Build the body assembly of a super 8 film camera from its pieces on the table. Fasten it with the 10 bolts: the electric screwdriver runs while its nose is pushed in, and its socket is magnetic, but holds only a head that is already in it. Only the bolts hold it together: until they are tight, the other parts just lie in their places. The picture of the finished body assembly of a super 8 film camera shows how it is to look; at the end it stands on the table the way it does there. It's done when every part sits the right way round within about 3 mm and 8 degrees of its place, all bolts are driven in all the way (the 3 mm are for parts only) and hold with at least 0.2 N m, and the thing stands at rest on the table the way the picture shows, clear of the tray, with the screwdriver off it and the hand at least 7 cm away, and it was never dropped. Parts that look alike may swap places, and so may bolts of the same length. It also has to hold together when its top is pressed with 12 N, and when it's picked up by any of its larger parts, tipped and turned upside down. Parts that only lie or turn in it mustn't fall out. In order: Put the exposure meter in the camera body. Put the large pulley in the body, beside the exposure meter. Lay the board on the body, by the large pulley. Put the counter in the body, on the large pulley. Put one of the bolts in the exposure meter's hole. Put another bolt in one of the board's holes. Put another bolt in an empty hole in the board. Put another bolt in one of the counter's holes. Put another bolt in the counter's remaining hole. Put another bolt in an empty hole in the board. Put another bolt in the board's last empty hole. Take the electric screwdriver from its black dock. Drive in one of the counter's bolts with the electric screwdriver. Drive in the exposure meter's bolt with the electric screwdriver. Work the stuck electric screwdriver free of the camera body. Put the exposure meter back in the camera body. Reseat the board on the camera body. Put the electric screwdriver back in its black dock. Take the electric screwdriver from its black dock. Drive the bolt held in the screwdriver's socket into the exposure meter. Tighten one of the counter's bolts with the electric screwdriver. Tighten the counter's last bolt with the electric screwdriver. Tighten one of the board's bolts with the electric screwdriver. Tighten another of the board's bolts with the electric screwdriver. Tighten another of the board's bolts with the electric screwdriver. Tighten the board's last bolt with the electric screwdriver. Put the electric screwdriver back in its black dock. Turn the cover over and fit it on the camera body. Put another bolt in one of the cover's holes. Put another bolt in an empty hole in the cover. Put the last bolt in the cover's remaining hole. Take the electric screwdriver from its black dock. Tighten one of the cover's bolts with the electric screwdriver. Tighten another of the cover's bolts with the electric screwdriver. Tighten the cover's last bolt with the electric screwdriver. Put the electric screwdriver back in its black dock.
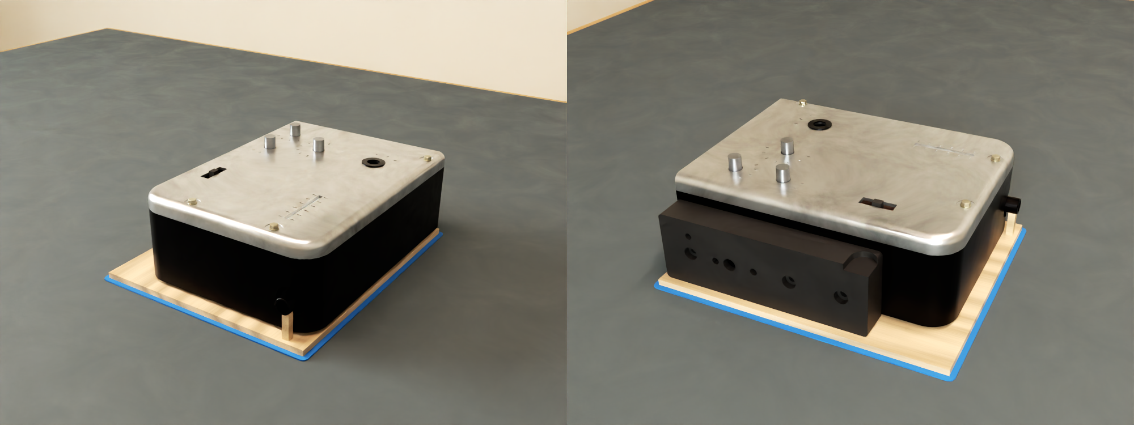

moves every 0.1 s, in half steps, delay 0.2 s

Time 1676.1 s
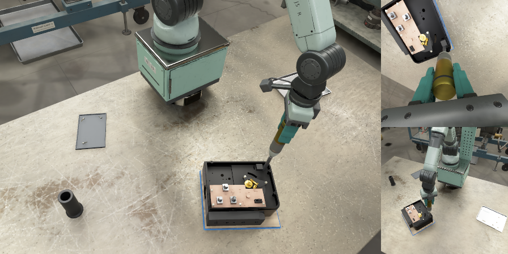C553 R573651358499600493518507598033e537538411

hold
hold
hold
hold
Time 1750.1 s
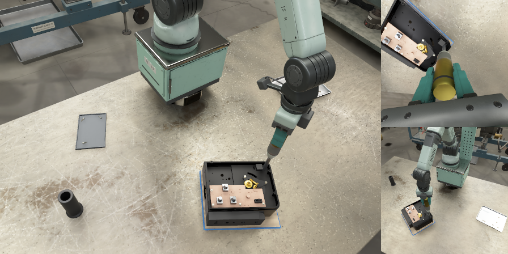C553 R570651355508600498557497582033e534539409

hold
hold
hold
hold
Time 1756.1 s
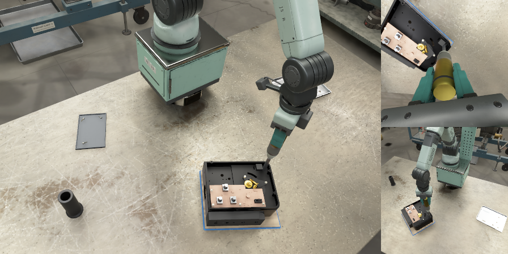C553 R570651355509600498557497582033e533538408

R491518496508500495500
R490518499
R490520499
R490520499507502496500
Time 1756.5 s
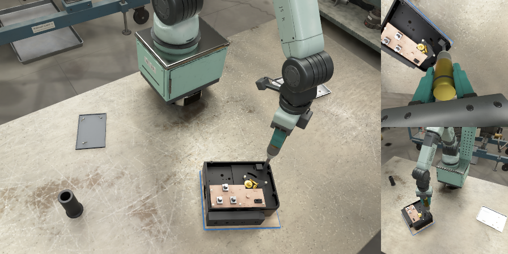C553 R570651355509600498557497582033e533538408

hold
R491520496508500495500
hold
hold
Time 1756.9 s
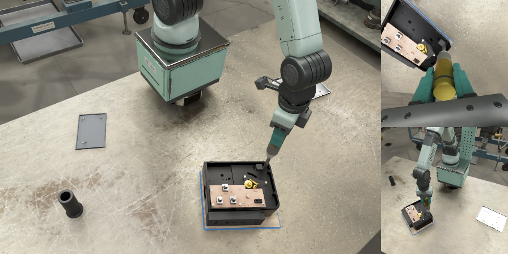C553 R570651355509600497557497582033e533538409

hold
hold
hold
hold
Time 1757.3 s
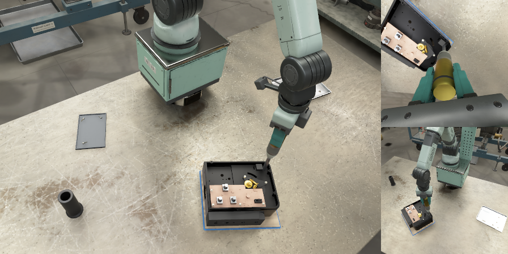C553 R570651355509600497557497582033e533538408

hold
hold
hold
hold
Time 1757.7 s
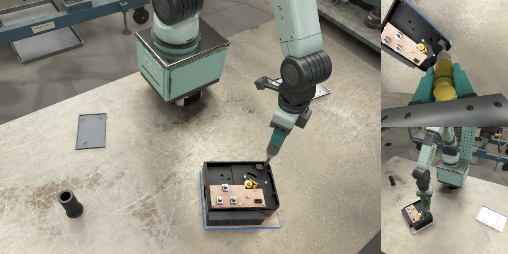C553 R570651355509600497557497582033e533538409

hold
hold
R493518497508502497500
hold
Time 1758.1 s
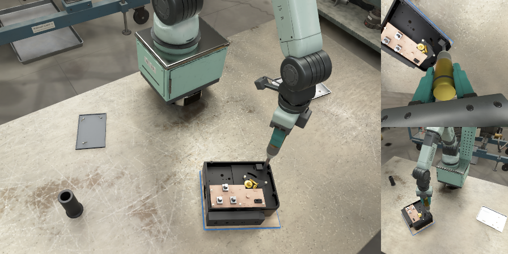C553 R570651355509600497557497582033e533538409

R493516497507500500500
R495516496508500502500
R493516497
hold
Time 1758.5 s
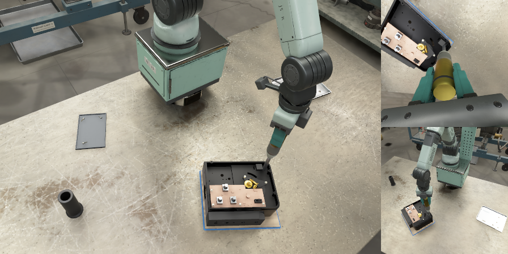C553 R570651355509600497557497582033e533538409

hold
hold
hold
hold
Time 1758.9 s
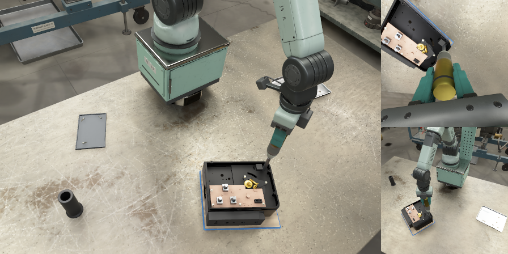C553 R570651355508600497557497582033e533538409

hold
hold
hold
hold
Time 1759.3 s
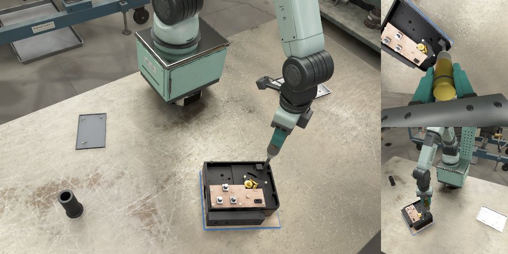C553 R570651355508600497557497582033e533538409

hold
hold
hold
hold
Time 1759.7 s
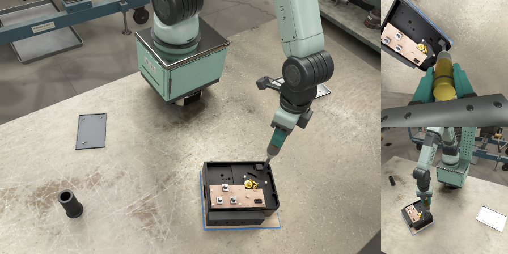C553 R570651355508600497557497582033e533538409

R494516499
hold
R496516500507500500500
hold
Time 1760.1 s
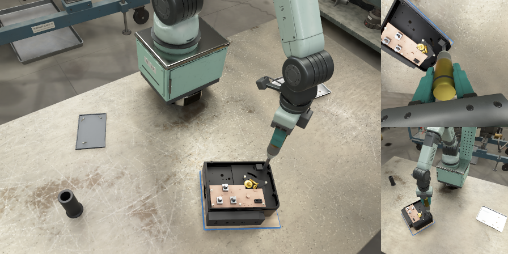C553 R570651355508600497557497582033e534538409

hold
hold
hold
hold
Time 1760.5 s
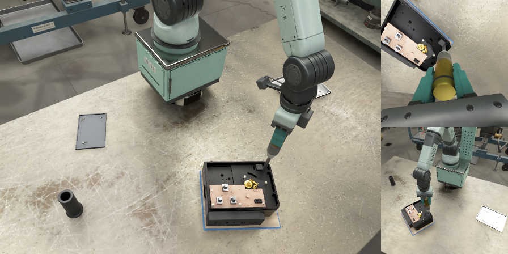C553 R570651355508600497557498582033e534538409

hold
hold
hold
hold
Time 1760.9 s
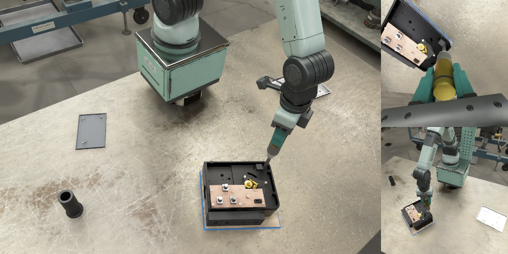C553 R570651355508600497557498582033e534538409

hold
hold
hold
hold
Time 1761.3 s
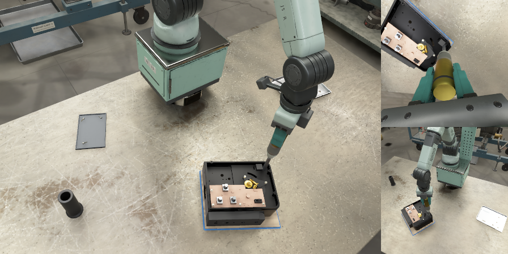C553 R570651355508600497557498582033e534538409

hold
hold
R496516500507500500500
hold
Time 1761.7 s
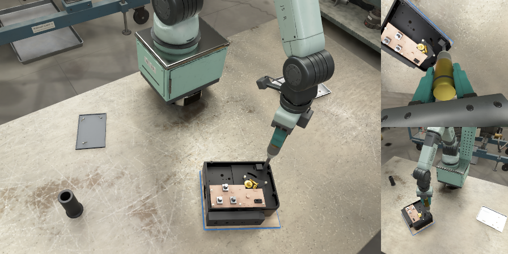C553 R570651355508600497557498582033e534538409

R495518503504500500500
hold
hold
hold
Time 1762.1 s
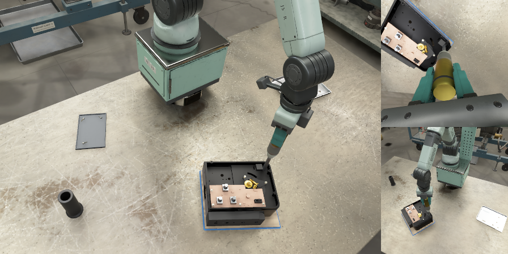C553 R570651355508600497557498582033e534538409

hold
hold
hold
hold
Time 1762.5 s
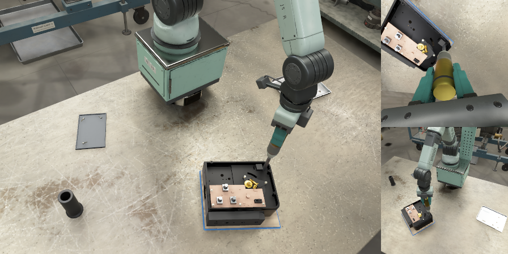C553 R570651356508600496557499582033e534538409

hold
hold
hold
hold
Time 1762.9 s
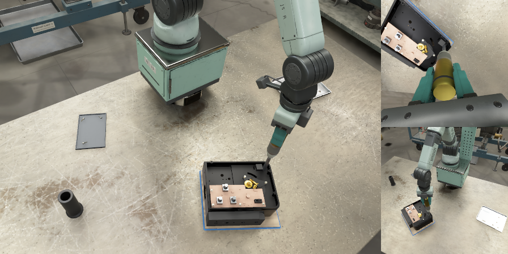C553 R570651356508600496557498582033e534538409

hold
hold
hold
R496518500506502501500
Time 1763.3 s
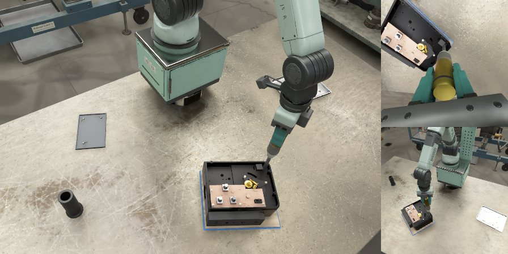C553 R570651356508600496557498582033e534538409

R496518505503502501500
R497518507501500502500
R499518506498500501500
R499518506498500501500
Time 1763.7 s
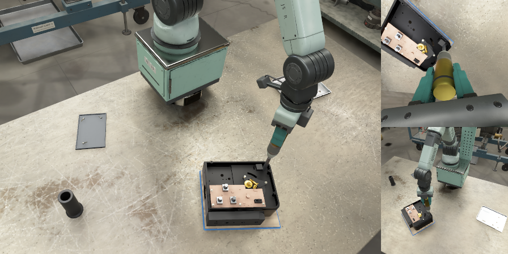C553 R570651356508600496557499582033e534538410

R498518504
hold
hold
hold
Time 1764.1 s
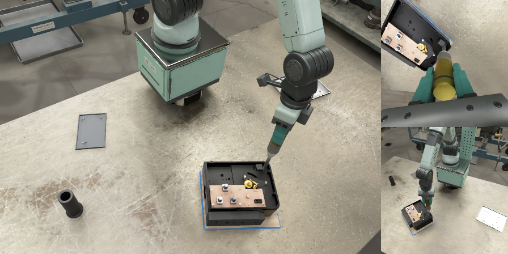C553 R571651357507600494557501582033e534537411

hold
hold
hold
hold
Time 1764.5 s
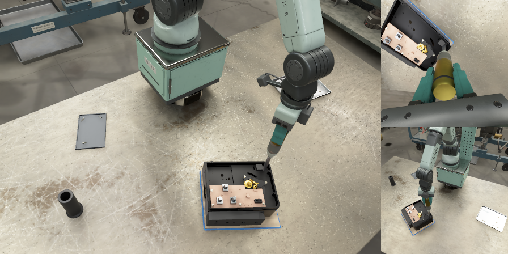C553 R571651357507600494557501582033e535537411

hold
hold
R498518501501500502500
hold
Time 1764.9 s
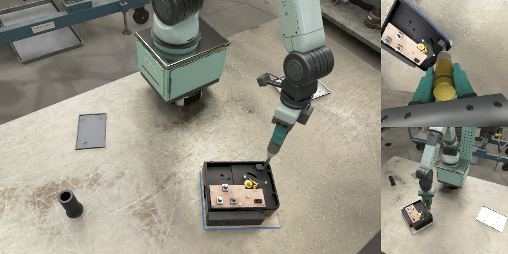C553 R571651357507600494557501582033e534537411

R498516501502500503500
R501516502
R499516503500500504500
hold
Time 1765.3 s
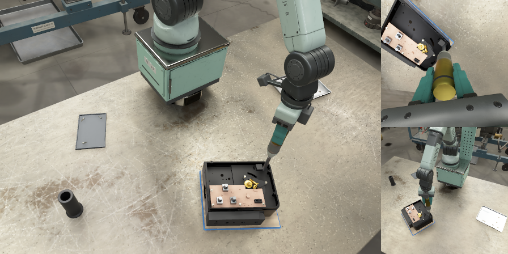C553 R571651357506600493557502582033e535537412

hold
hold
hold
hold
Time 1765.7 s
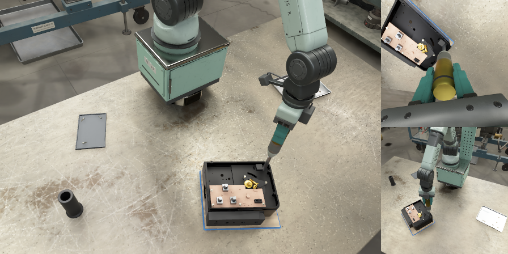C553 R571651357505600493557503582033e536537412

hold
hold
hold
hold
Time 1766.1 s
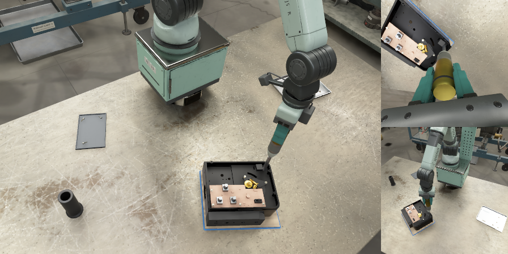C553 R571651357505600493557503582033e536537412

hold
hold
hold
hold
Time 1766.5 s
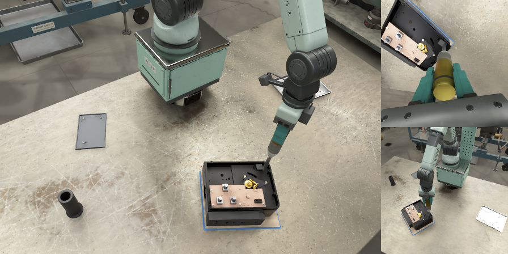C553 R571651357505600493557503582033e536537412

hold
hold
hold
hold
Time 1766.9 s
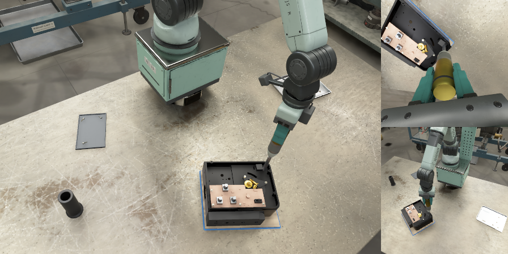C553 R571651357505600493557503582033e536537412

hold
hold
hold
hold
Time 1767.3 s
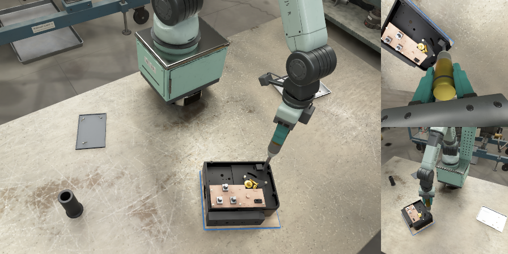C553 R571651357505600493557503582033e536537412

hold
hold
hold
hold
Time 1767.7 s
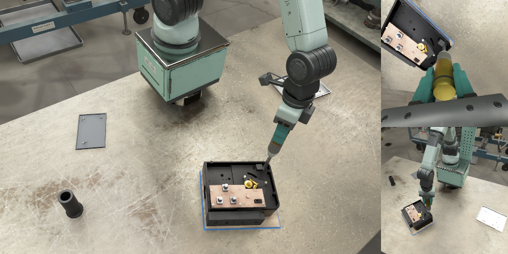C553 R571651357505600493557503582033e536537412

hold
hold
hold
hold
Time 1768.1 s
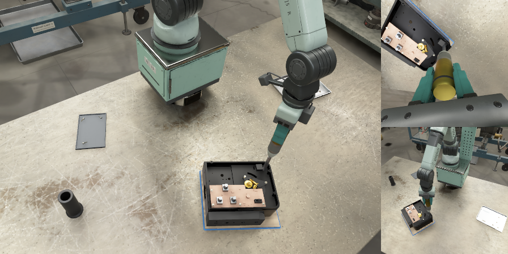C553 R571651357505600493557503582033e536537412

hold
hold
hold
hold
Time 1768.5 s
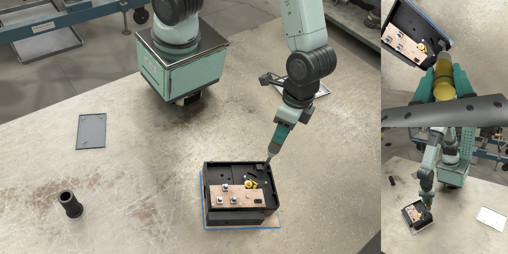C553 R571651357505600493557503582033e536537412

hold
hold
hold
hold
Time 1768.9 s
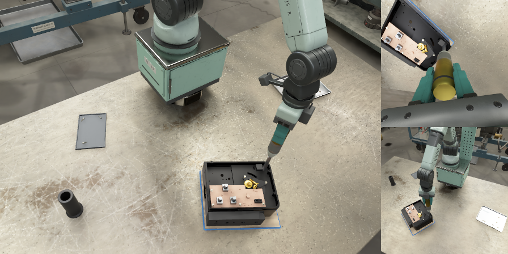C553 R571651357505600493557503582033e536537412

hold
hold
hold
hold
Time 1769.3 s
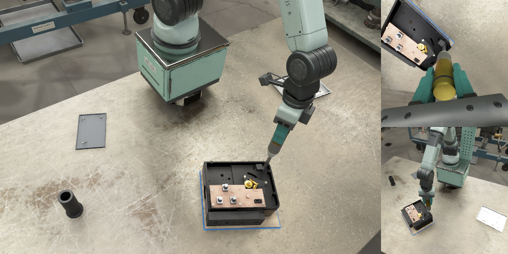C553 R571651357505600493557503582033e536537412

R497516499
hold
R497518499
R497516502
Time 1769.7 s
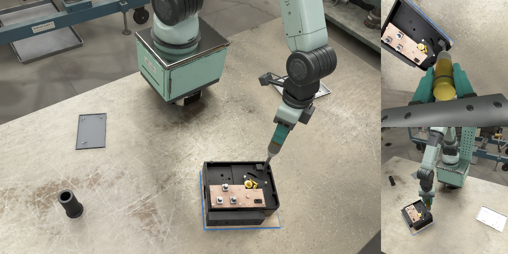C553 R571651357505600494557502582033e536538412

hold
hold
hold
hold
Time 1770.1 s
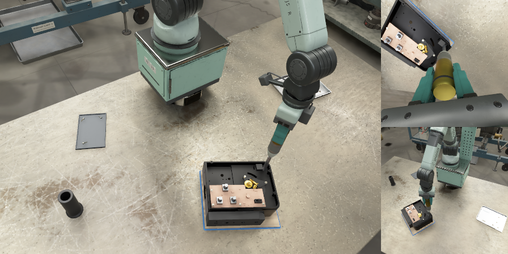C553 R571651357505600493557503582033e536537412

hold
hold
hold
R497516499
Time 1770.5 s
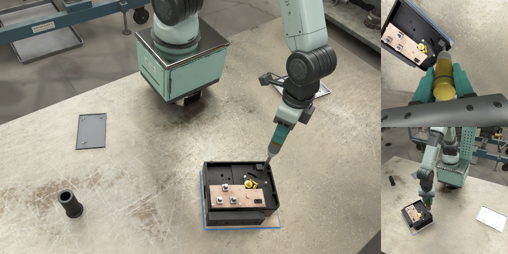C553 R571651357505600493557503582032e536537412

hold
hold
hold
hold
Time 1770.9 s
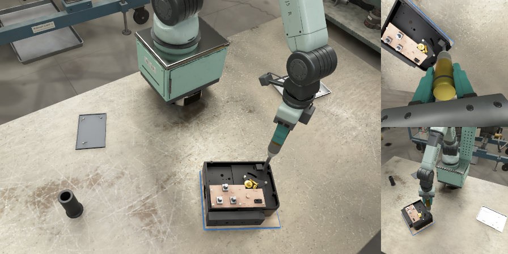C553 R571651357505600493557503582033e536538412

hold
hold
hold
hold
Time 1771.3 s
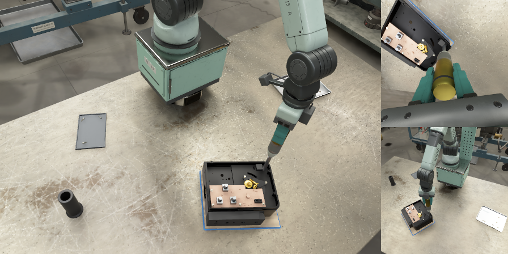C553 R571651357505600493557503582033e536537412

hold
hold
hold
hold
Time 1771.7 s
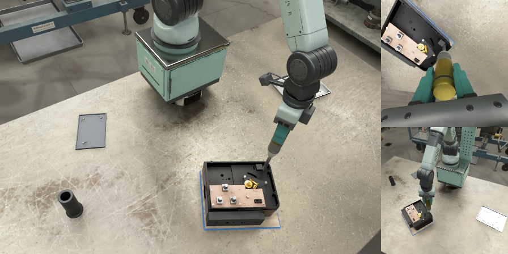C553 R571651357505600493557503582033e536538412

hold
hold
hold
hold
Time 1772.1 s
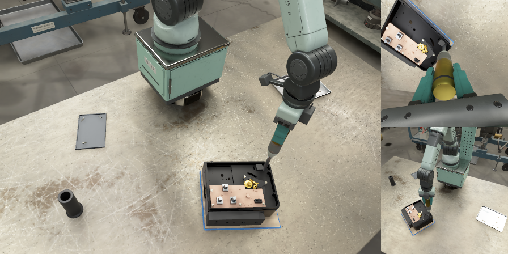C553 R571651357505600493557503582033e536538412

hold
hold
hold
hold
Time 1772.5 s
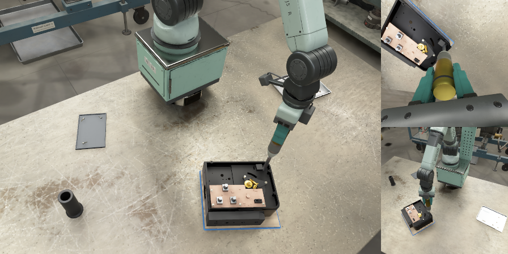C553 R571651357505600493557503582033e536538412

hold
hold
hold
hold
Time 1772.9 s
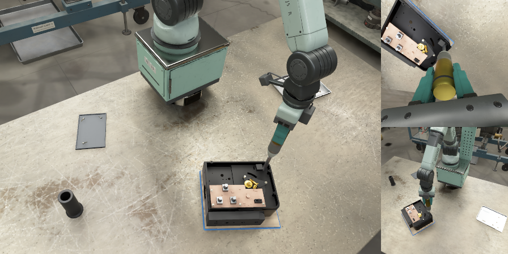C553 R571651357505600493557502582033e536538412

R496516500503500501500
R494516499504502500500
R494516499505502497500
R493518497505500497500
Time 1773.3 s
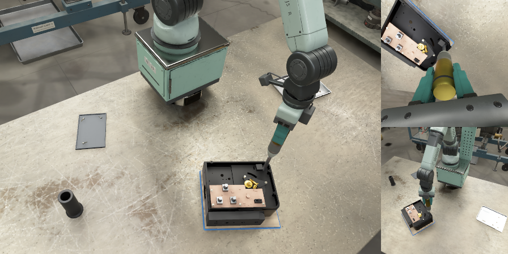C553 R571651357506600493557502582033e535537412

hold
hold
R496518500504500500500
hold
